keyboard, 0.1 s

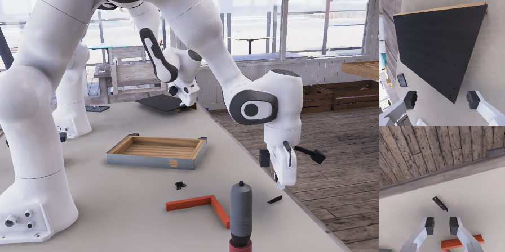R 220 423 820, 0 100 0, -6 0 -100, 24. L -81 394 1692, -35 78 52, 59 62 -52, 77. Camera 486, -1 31 95, 100 4 0

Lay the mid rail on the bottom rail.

L> f3 w1
